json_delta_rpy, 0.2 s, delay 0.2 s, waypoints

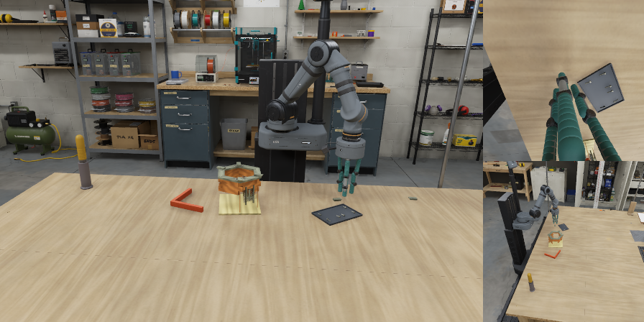R 403 241 43, 0 0 -100, 73 68 0, 32. Base. Camera 1678 -31 595, -94 -9 -33, -10 100 0

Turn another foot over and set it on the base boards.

{"arm": {"position": {"x": -2.8, "y": -12.3, "z": -18.0}, "rotation": {"roll": -0.2, "pitch": -0.4, "yaw": 0.9}}, "base": {"forward": 0.0, "left": 0.7, "turn_left": 0.0}}
